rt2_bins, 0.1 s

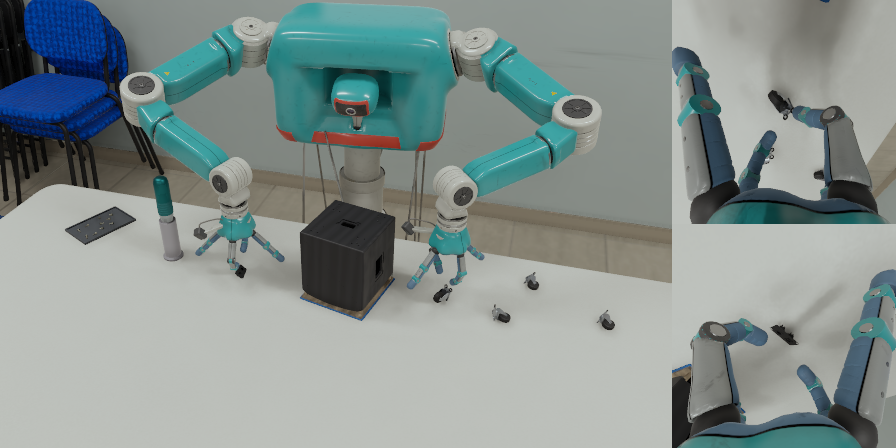R 431 -214 801, 1 0 -100, -100 -5 -1, 47, tips 0 -31 111, 96 0 109, 0 30 111, -96 0 109. L 441 250 828, 0 0 -100, -74 -67 0, 30, tips 0 22 123, 95 0 110, 0 -21 123, -95 0 110. Base. Camera 1586 237 1693, -82 -16 -55, -19 98 -1

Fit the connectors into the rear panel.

0 128 128 125 128 128 128 159 128 128 128 128 128 128 128 128 128 128 128 128 128 128 128 128 128 128 194 128 128 128 128 128 128 128 128 128 128 128 128 128 128 128
